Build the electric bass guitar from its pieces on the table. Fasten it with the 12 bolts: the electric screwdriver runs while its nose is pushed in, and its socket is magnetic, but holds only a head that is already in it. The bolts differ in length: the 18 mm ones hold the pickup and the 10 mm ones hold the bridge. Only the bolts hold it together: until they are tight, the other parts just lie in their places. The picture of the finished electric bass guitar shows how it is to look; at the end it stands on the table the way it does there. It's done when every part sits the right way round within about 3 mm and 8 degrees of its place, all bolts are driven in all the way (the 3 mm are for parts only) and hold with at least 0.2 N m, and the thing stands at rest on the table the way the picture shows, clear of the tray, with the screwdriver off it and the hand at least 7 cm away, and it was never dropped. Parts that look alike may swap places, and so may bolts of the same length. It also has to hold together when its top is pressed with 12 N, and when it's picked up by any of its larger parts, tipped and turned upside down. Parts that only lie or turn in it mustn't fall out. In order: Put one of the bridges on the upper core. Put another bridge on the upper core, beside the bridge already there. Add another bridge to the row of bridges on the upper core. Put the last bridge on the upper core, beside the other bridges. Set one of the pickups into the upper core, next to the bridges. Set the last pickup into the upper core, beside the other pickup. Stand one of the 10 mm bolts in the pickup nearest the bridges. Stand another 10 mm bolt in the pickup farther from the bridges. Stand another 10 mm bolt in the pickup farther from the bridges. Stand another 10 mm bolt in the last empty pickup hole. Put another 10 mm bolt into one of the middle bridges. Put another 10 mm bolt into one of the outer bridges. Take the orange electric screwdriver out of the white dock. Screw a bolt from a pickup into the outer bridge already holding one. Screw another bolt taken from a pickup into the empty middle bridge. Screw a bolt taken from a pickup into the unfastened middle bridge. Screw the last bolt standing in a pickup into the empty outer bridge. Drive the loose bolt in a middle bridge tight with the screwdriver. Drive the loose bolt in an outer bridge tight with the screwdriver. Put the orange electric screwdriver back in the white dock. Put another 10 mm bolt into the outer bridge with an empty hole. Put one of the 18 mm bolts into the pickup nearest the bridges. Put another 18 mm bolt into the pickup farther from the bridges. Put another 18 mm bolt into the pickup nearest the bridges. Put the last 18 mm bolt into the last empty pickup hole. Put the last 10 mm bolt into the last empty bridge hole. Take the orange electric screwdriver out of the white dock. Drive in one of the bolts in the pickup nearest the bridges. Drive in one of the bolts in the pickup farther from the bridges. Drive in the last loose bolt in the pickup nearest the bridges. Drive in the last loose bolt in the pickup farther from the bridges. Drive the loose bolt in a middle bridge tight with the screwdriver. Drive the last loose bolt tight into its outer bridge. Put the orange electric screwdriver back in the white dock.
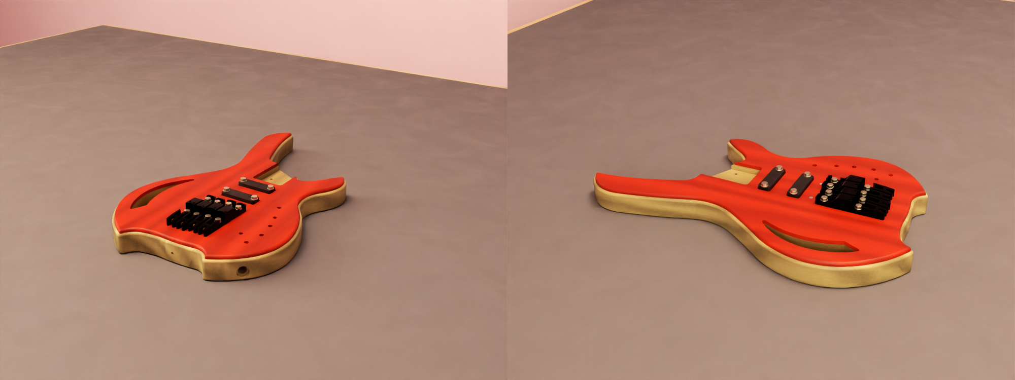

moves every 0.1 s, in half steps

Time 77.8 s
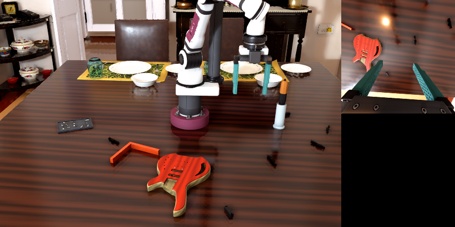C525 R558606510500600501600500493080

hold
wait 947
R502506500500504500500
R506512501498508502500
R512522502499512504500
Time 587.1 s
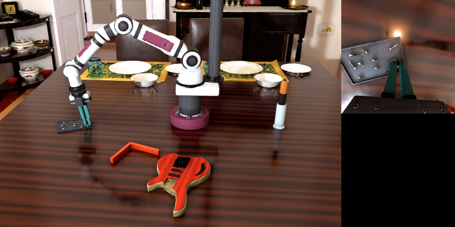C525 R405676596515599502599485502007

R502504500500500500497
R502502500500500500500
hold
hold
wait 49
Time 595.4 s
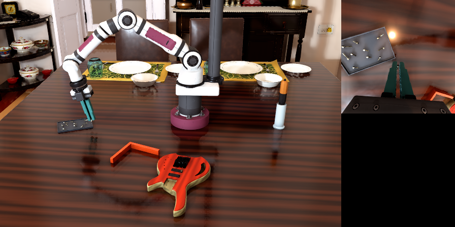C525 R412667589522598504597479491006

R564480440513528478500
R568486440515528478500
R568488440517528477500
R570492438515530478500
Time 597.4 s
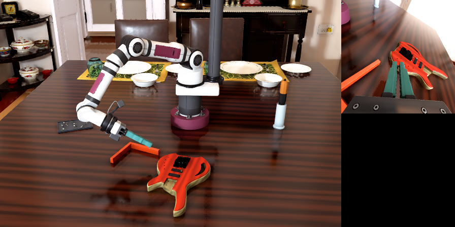C525 R480660521588546492509468406006

R557498433517528475500
R557498431517526475500
R555498430517526475500
R551502432517526475500
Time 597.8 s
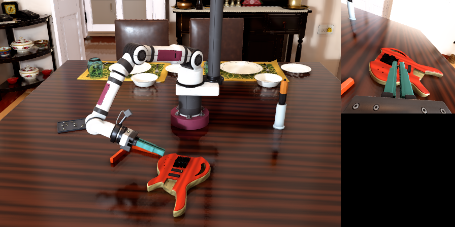C525 R492659507593532481487481403006

R547506435517524477500
R540506444513522480500
R536508452512520484500
R529512462510516486500
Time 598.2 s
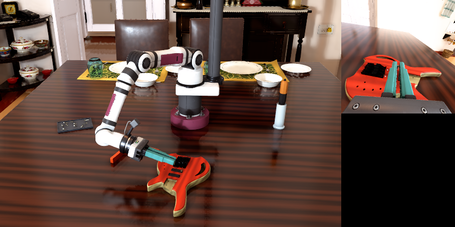C525 R500661496593522472472494404006

R524516468510514488500
R517516477507510491500
R510516486503506495500
R505512493
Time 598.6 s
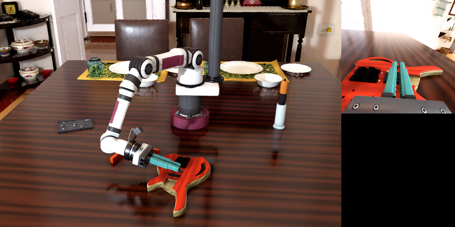C525 R503664492593518468467500406006

R502506498500502500500
hold
hold
hold
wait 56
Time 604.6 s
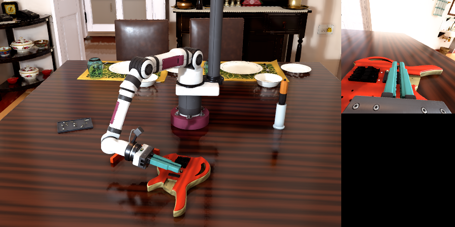C525 R503665492593518467466500406006

R498502498499500496500
R498506498497500492500
R498510498
R500510500
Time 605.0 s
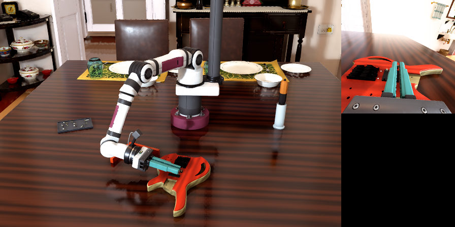C525 R503666491593515467467500406006

R500508500
R500506500
R500504500
R500504500
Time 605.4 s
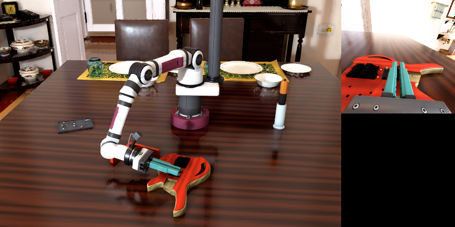C525 R503667491593515467466500406006

hold
hold
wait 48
R500498502498500498500
R500498502495500495500
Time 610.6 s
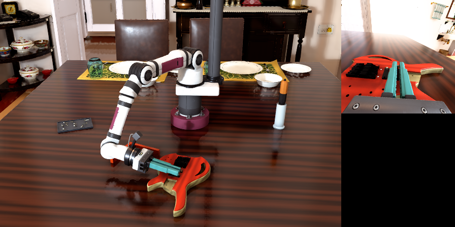C525 R503667491593514467466499406006

hold
R500500500498500498500
R500502500
R500504500
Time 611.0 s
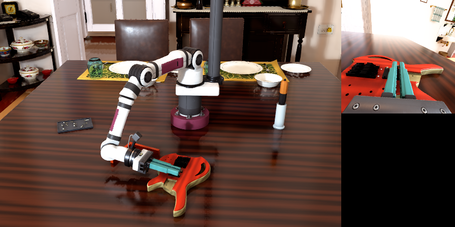C525 R503667492593512466466498406006

hold
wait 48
R500502500
R500504500
R500504500
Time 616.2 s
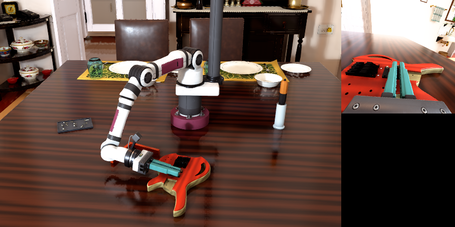C525 R503668492593512466466498406006

R500504500
R500506500
R500506500
hold
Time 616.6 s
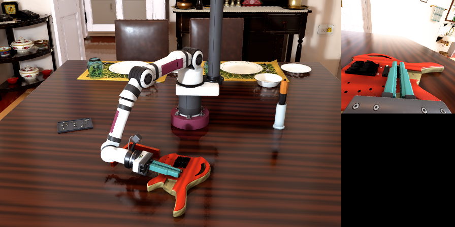C525 R503669491593512466466498406006

hold
hold
hold
hold
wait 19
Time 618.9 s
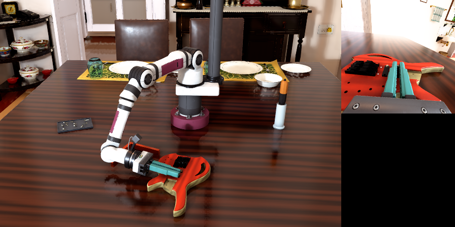C525 R503669491593511466466498406006

hold
hold
hold
hold
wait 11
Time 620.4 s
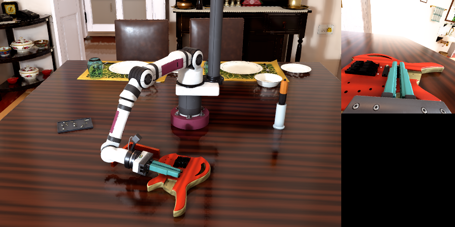C525 R503669491593511466466498406006

hold
hold
hold
hold
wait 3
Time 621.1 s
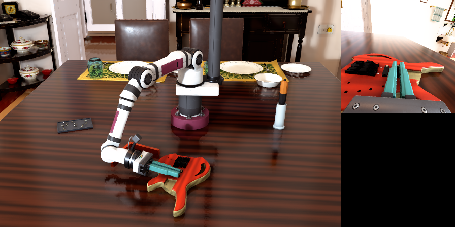C525 R503669491593511466466498406006

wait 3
R500502500500500500505
R500502500500500500504
hold
R500502500500500502500
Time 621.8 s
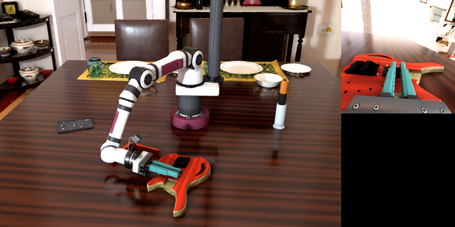C525 R503669491594511466466498406010

hold
hold
hold
hold
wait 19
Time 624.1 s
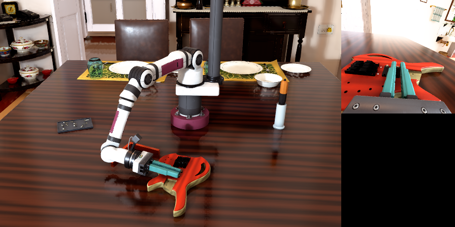C525 R503669491593511466466498406010

hold
hold
hold
hold
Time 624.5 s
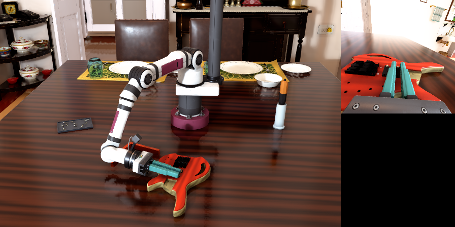C525 R503669491593511466466498406010

hold
hold
hold
hold
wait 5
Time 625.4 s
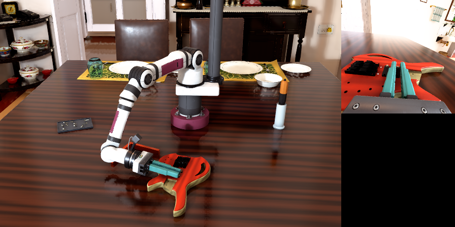C525 R503669491593511466466498406010

hold
hold
hold
hold
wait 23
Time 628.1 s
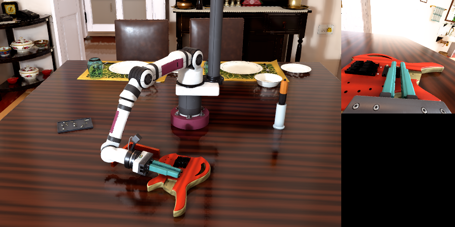C525 R503669491593511466466498406010

hold
hold
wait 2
R500500500
R500492502
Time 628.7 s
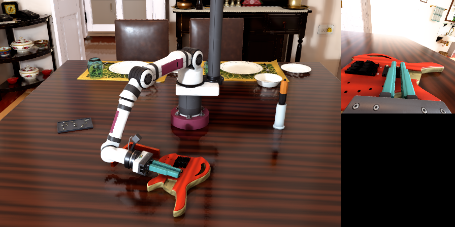C525 R503669491593512466466498406010

R499482504498498502500
R493472511495494505500
R485468520489490506500
R477472534483484508500
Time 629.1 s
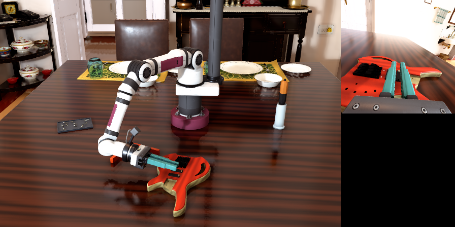C525 R501664494594513469470493405010

R472478542478478513500
R467484551476476516500
R465488555476474516500
R463492556476472516500
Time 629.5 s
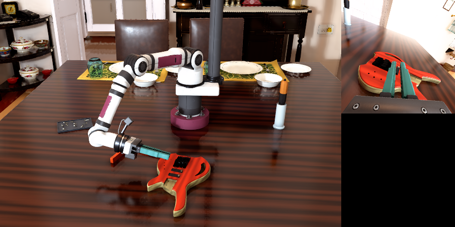C525 R494660505596520483489473404010

R460494556476472516500
R460496556476472516500
R460498556476472516500
R458500557476472516500
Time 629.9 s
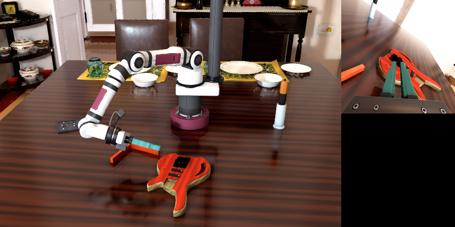C525 R485659517595530497510456411010

R457502555476470516500
R457502553478470515500
R457504551478470515500
R455504551478470515500
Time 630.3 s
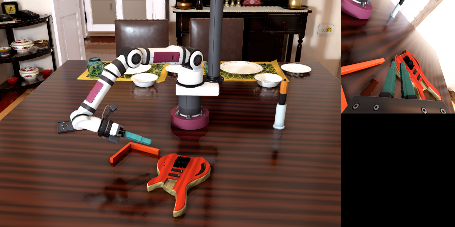C525 R477660527592539508530446422010

R453504551478470515500
R452502549478470513500
R452502549478468513500
R452504549478468513500
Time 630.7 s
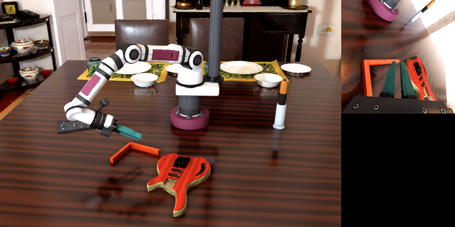C525 R466660538583552520553438442010

R450504549477468511500
R448504548477468511500
R446506548479468511500
R446506548479468511500
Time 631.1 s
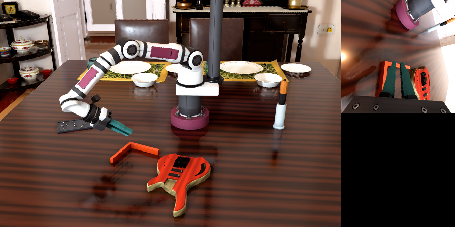C525 R456661549574562528568435466010

R446506548479468511500
R446504546479466511500
R442504547479466511500
R440504547479466509500
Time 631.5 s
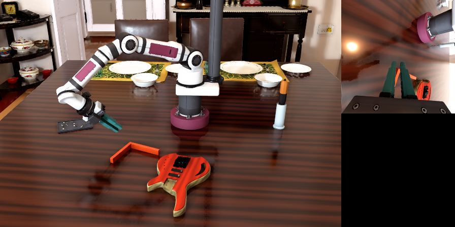C525 R444662558562571533577437493010

R440504547481468511500
R440504547481468511500
R438504547481466511500
R436502546481466511500
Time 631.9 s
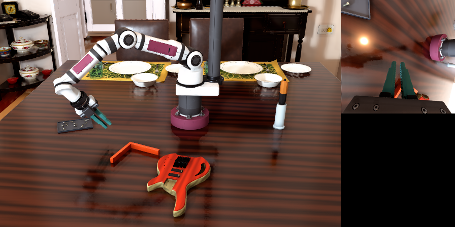C525 R433663567550579535580442516010

R437502543481466509500
R437504543479466509500
R437504541481466511500
R437504541481466511500
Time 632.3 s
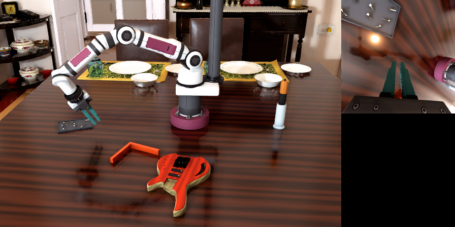C525 R419663577535587533575452546010

R437506539481466509500
R439506539481466509500
R441508539481466509500
R441508539481466509500
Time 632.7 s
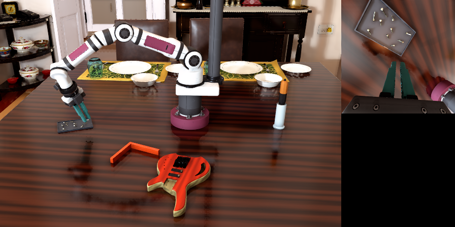C525 R407665586523593527563464569010

R441510537481466509500
R442512534481468511500
R446514534483470510500
R454516533487472510500
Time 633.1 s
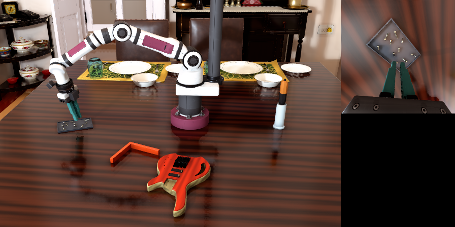C525 R395667593512597519548477585010

R460518530489476510500
R467522523491482507500
R475522520493486507500
R484520512495490505500
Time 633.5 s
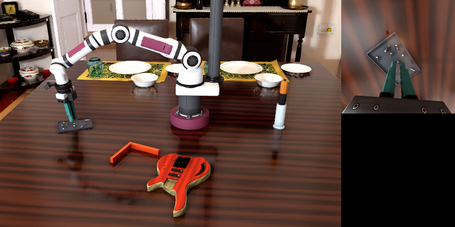C525 R389672598506599515538484591010

R491518505
R496510501
R498504500500500502500
hold
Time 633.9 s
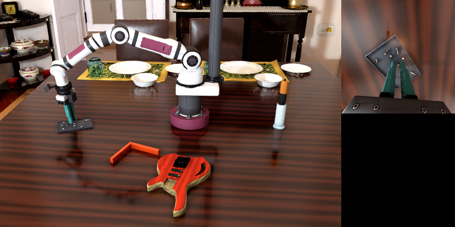C525 R388674599505599514537485592010

hold
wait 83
R500502502500498500500
R503504504500496500500
R503508504500496500500
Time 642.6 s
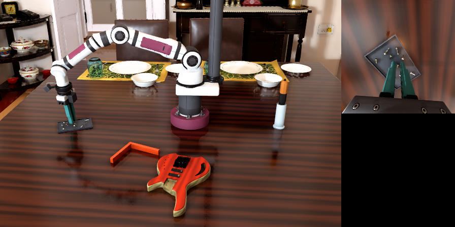C525 R389674599504599514535485592010

R500510502
R500512500
R500510500500500500497
hold
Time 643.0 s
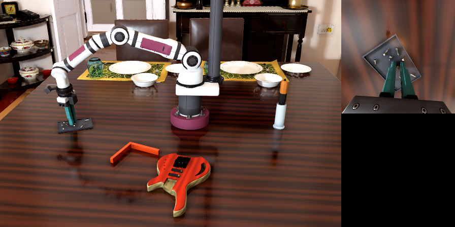C525 R389676599504599514534485593010

R500502500
R500502500500500500497
hold
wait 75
R500498500
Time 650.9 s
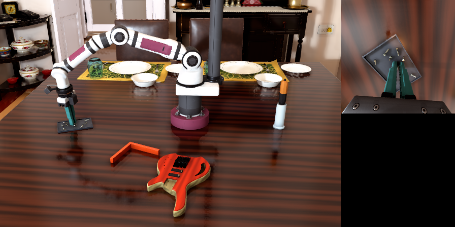C525 R389676599504599514534485593006

R500488500
R503476495502500500500
R510466482504500501500
R519460465509498505500
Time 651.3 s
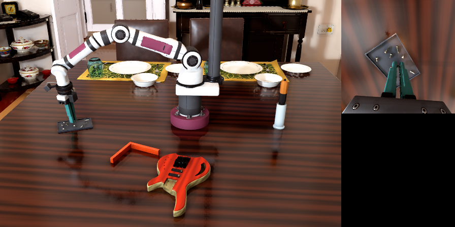C525 R389672598504599515534484593006

R533462447511498508500
R547470435514498512500
R556478425514498514500
R560484423512496514500
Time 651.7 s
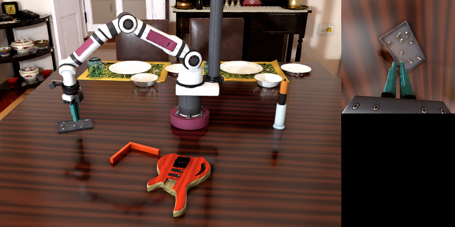C525 R397666587496597524534479592006

R562488423512496514500
R564492422512496514500
R566494422510496517500
R566496422510496517500
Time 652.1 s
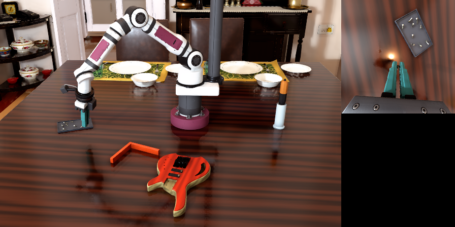C525 R411663569482593533534475590006

R566498422508496517500
R568500424509496519500
R568500426509496521500
R568498426507494521500
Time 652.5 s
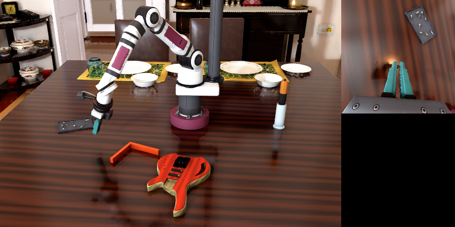C525 R425663553467586539535473590006

R570498427505492523500
R571500429505492523500
R573500429505492523500
R573498431504492526500
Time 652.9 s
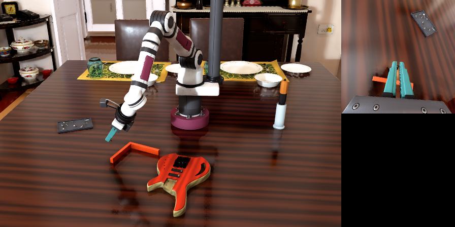C525 R437662540452578540535475590006

R575498433502492528500
R577498432502492528500
R577498432502492526500
R579496432500490528500
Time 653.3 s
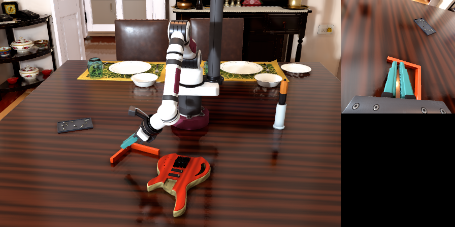C525 R455661524433564538533481592006

R580496434500490528500
R580496434498488529500
R580498436498488529500
R580502438498486529500
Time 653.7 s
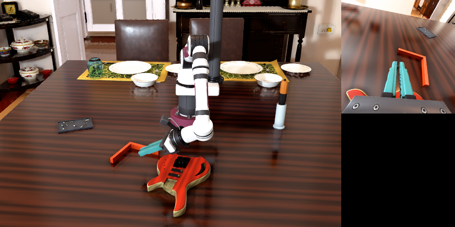C525 R471660510418548531529488595006

R575504443498486527500
R570506450495486525500
R561508459495486521500
R552510466494488517500
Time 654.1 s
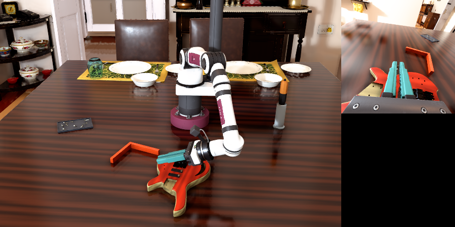C525 R486661500408533522521495598006

R541512476496492515500
R530514484497494510500
R519514491499496506500
R509510495498496502500
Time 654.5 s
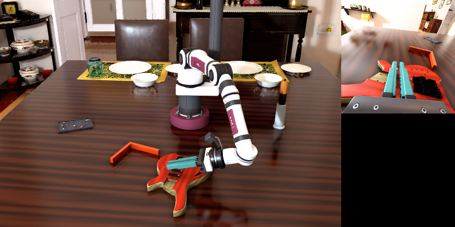C525 R492663496405527517517498598006

R504506497
hold
hold
hold
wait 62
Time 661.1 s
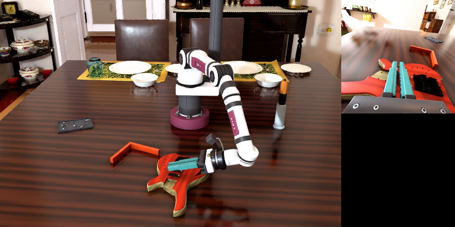C525 R493664495405526516516499599006

R498504498502500502500
R498508498503500504500
R498510500
R500508500
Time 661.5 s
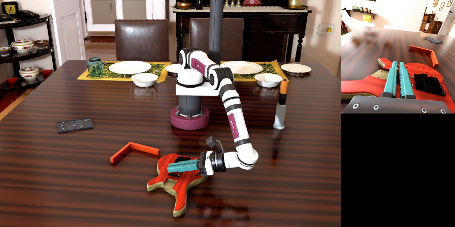C525 R493666495404524516516498599006

R500508500
R500506500
R500504500
R500504500
